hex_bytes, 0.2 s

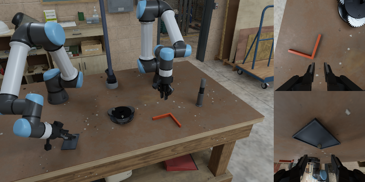R -381 766 801, 43 69 58, -81 0 59, 61. L 160 673 1035, 0 100 0, -64 0 77, 24. Camera 825, -1 52 85, 100 1 0

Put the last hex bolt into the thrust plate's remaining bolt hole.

8018007FF800800800BBF801800800800800800B78
